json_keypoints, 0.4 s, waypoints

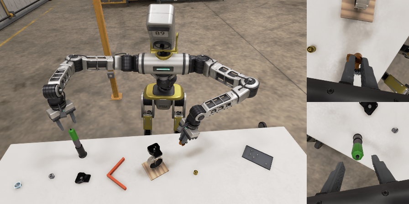R 441 -467 273, 1 -1 -100, 79 -61 1, 56. L 409 115 141, 4 -27 -96, -89 -46 9, 13. Base. Camera 1024 25 944, -75 -7 -65, -7 100 -3
{"right": {"points": [440.5, -466.5, 392.8, 411.5, -444.1, 272.4, 471.3, -490.5, 273.1]}, "left": {"points": [405.0, 147.4, 256.8, 394.8, 107.4, 142.9, 424.2, 122.6, 139.8]}, "base": [0.0, 0.0, 0.000]}

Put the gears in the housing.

{"right": {"points": [440.4, -466.6, 393.0, 411.5, -444.2, 272.6, 471.2, -490.5, 273.4]}, "left": {"points": [434.1, 90.7, 312.0, 426.4, 69.4, 193.8, 446.4, 68.9, 194.3]}}
